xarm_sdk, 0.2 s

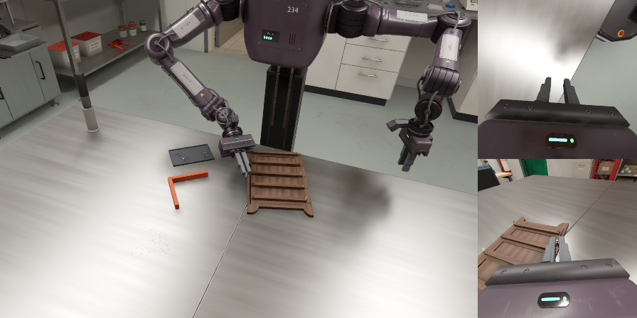R 517 20 821, 72 59 -37, 63 -78 0, 6. L 327 492 849, 1 0 -100, -95 -31 -1, 24. Base. Camera 1314 248 1490, -76 -24 -60, -33 94 4
right.set_servo_cartesian([517.5, 20.2, 821.3, 179.4, -68.4, 39.6])
right.set_gripper_position(47)
left.set_servo_cartesian([327.4, 491.9, 848.8, -179.6, -0.1, -72.2])
left.set_gripper_position(187)
base.move(0.0, 0.0, 0.0)

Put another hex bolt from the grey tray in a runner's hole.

right.set_servo_cartesian([517.8, 20.6, 820.0, 179.9, -68.3, 39.1])
right.set_gripper_position(0)
left.set_servo_cartesian([327.3, 491.8, 848.9, -179.5, -0.1, -72.2])
